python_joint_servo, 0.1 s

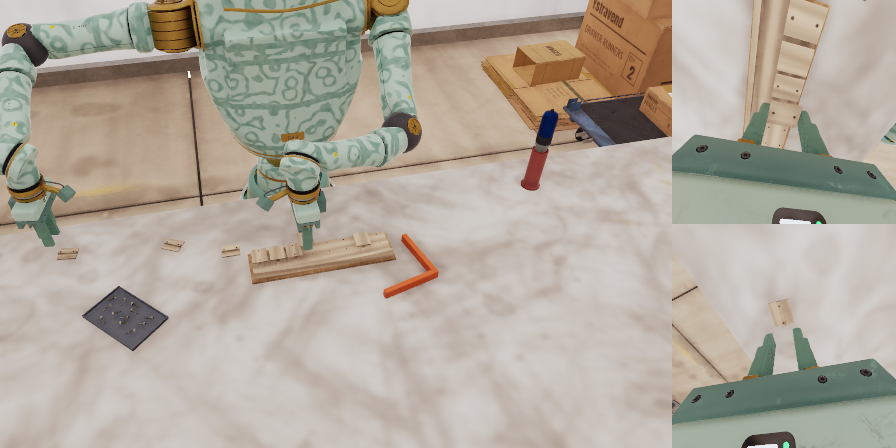R joints 112 97 -123 98 -118 82 -102, 348 -572 819, 0 1 -100, 99 -16 0, 26. L joints 62 1 -62 83 97 -135 27, 470 -29 816, -1 0 -100, -100 -1 1, 40. Torso joints 270. Base. Camera 1365 -165 1711, -71 16 -69, 22 98 0
right.servo_j([1.960, 1.689, -2.138, 1.710, -2.059, 1.437, -1.777])
right.gripper.move(0.026)
left.servo_j([1.076, 0.015, -1.086, 1.456, 1.695, -2.364, 0.477])
left.gripper.move(0.040)
torso.move(0.270)
base.move(0.000, 0.000, 0.000)

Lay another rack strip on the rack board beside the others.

right.servo_j([1.949, 1.680, -2.154, 1.703, -2.048, 1.402, -1.762])
left.servo_j([1.053, 0.008, -1.083, 1.432, 1.643, -2.332, 0.435])
left.gripper.move(0.030)
